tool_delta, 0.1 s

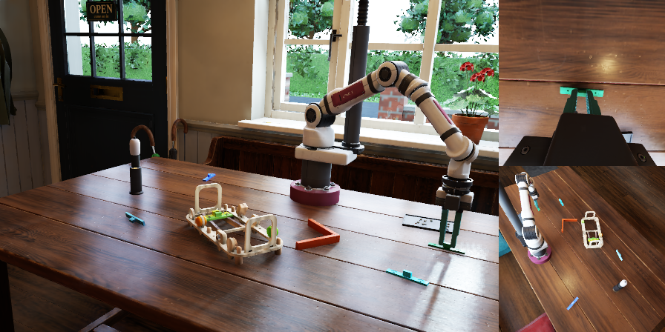R 529 450 1048, 0 100 0, -85 0 53, 17. Camera 471, 1 24 97, 100 -3 0

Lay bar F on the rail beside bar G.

R501500493500500500490
